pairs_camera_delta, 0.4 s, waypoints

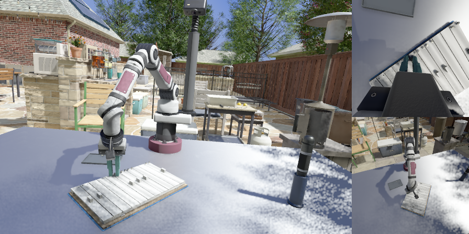R -213 191 755, -11 84 53, 99 4 13, 11. Camera 396, 7 -97 -21

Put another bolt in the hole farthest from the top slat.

position x=-3 y=-23 z=+3 rotation rx=-0.7 ry=-4.1 rz=-4.8
